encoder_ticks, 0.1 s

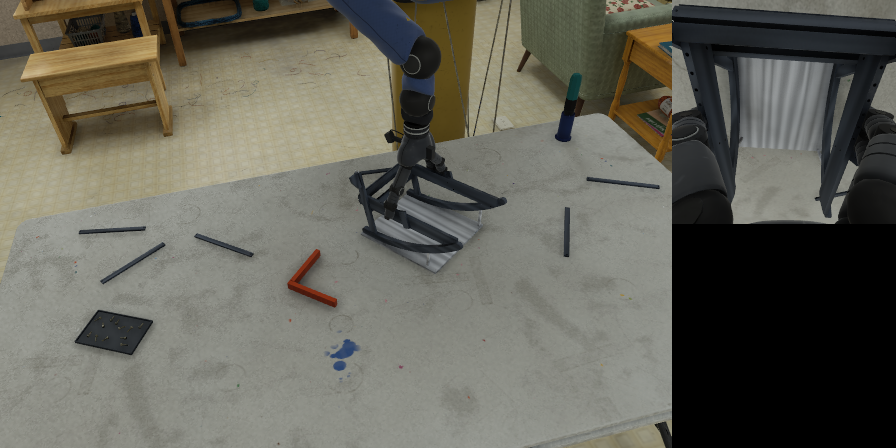R joints 98 44 -126 89 -60 5 10, 812 -398 111, 2 -1 -100, -58 81 -1, 152, tips 0 -104 168, 15 101 171, -15 101 171. Torso joints 800. Base. Camera 1898 -788 1038, -74 12 -66, 23 97 -7
3163,2547,615,3062,1370,2110,2156,152,0,-104,168,15,101,171,-15,101,171,800,0,0,2048

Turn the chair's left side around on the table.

3152,2551,633,3062,1359,2107,2241,152,0,-82,178,15,85,178,-15,85,178,800,0,0,2048
